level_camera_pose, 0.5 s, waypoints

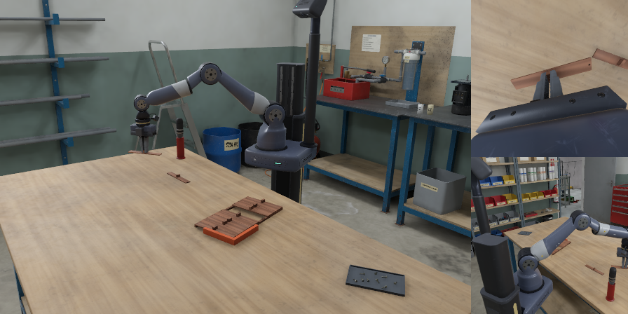R -426 560 1898, 0 100 0, 96 0 -29, 7. Base. Camera 660, 0 30 95, 100 0 0
R394640725500600500596500471007 B500500500

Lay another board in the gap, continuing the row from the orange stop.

R417640699500600500597500525004
